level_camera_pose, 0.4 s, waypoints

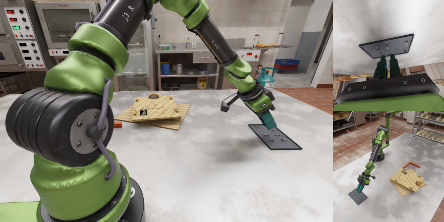R 338 260 449, 61 79 -2, 2 0 100, 13. Camera 314, -1 43 90, 100 1 0
R585565362561579498502500600013

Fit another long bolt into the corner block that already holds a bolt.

R585574363
